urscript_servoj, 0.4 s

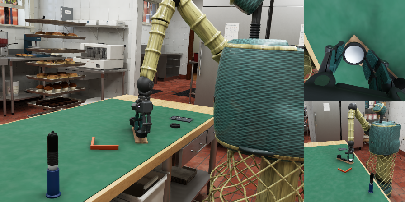R joints 140 -3 19 128 -42 -15 16, 547 -62 73, 2 1 -100, 67 -74 1, 58. Torso joints 596. Base. Camera 323 1434 523, 12 -97 -20, -99 -13 5
servoj([2.4390, -0.0485, 0.3390, 2.2379, -0.7412, -0.2633, 0.2801])
rq_move(123)
set_torso([0.596])
set_base([0.000, 0.000, 0.0000])

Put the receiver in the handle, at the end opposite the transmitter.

servoj([2.4364, -0.0330, 0.3445, 2.2331, -0.7391, -0.2822, 0.2713])
rq_move(128)
set_base([0.000, 0.000, -0.0002])
